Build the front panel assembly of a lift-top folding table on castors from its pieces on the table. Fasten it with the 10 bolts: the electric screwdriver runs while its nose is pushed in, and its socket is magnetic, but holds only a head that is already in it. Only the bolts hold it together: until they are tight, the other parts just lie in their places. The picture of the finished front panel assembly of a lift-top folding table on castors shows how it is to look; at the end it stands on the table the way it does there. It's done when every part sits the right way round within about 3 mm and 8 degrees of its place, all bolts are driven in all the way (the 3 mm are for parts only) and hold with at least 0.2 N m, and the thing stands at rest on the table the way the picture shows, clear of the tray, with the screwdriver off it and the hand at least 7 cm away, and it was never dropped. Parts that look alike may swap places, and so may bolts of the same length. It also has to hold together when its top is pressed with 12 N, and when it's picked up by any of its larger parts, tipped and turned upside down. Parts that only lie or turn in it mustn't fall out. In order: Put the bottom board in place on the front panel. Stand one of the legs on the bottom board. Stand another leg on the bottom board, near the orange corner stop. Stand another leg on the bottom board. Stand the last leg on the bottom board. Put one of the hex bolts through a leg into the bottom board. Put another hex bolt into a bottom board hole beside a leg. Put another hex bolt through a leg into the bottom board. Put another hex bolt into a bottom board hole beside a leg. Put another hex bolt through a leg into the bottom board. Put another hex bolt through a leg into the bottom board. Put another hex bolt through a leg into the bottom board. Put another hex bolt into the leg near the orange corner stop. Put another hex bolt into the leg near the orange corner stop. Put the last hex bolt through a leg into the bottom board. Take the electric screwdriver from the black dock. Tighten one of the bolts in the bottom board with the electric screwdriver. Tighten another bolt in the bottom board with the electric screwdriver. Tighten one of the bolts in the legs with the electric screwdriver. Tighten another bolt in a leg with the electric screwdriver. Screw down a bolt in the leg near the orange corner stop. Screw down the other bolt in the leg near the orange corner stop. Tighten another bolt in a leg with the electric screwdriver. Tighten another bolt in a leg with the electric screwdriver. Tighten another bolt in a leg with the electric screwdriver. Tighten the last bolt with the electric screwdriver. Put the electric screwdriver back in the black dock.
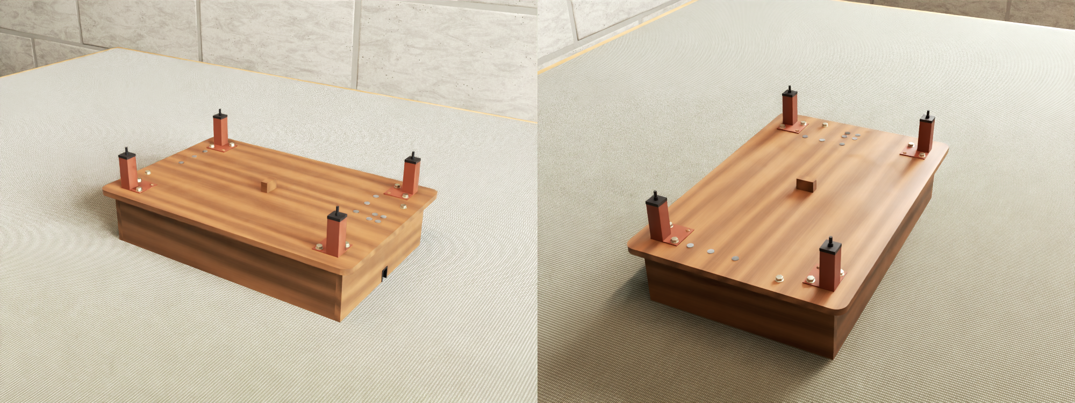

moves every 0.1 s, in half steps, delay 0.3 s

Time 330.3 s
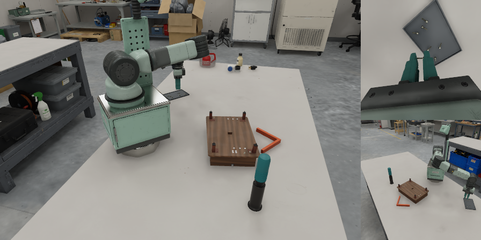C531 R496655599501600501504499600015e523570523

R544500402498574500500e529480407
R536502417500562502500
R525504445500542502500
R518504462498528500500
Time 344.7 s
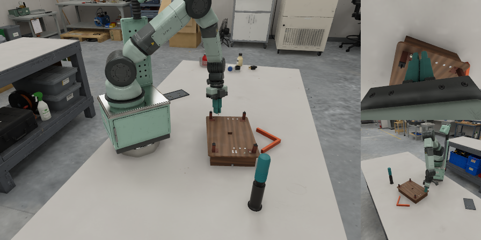C531 R544651516505598482588504548006e514522498

hold
hold
hold
hold
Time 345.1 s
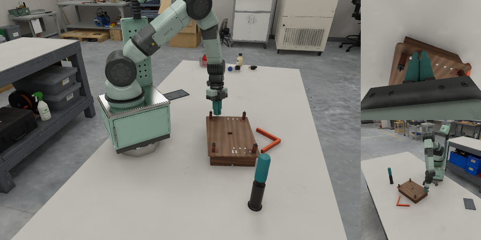C531 R544652516505598482588504548006e515523498

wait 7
R500502502
R500502502502500498500
R500504500
R500504500
R500504500
hold
R500502500
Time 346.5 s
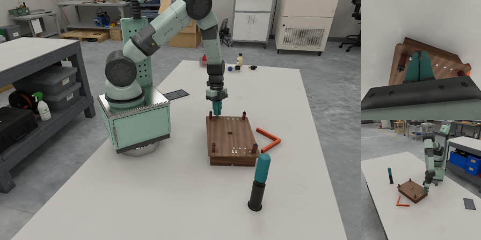C531 R544653516506598483588503548006e515523498

R500504500
hold
R500502500
R498504500
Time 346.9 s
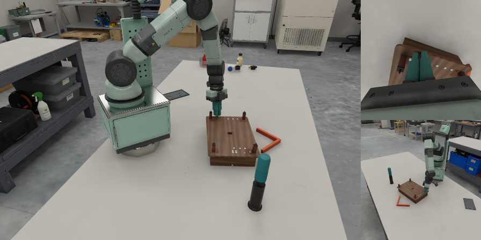C531 R544654516506598483588503548006e515524498

R498506500
hold
R500504500
R500504502
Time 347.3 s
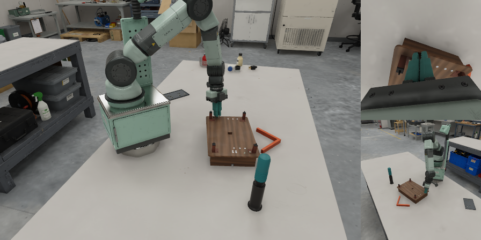C531 R544654516506598483588503548006e515524499

R500504502
hold
hold
hold
